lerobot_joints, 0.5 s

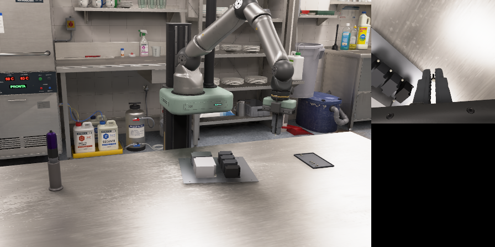R joints -35 46 -26 92 22 46 52, 591 158 168, 3 -4 -100, 78 62 0, 6. Torso joints 580. Base. Camera 1755 -598 595, -91 31 -29, 32 95 2
{"j1.pos": -34.6, "j2.pos": 46.3, "j3.pos": -25.7, "j4.pos": 91.6, "j5.pos": 22.3, "j6.pos": 46.3, "j7.pos": 52.4, "grip.pos": 5, "t1.pos": 579.6, "forward.pos": 0.0, "left.pos": 0.0, "turn_left.pos": 0.0}

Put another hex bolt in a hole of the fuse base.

{"j1.pos": -42.0, "j2.pos": 57.4, "j3.pos": -40.8, "j4.pos": 86.9, "j5.pos": 25.9, "j6.pos": 49.8, "j7.pos": 84.1, "grip.pos": 0, "t1.pos": 580.2, "forward.pos": 0.0, "left.pos": -0.1, "turn_left.pos": 0.0}
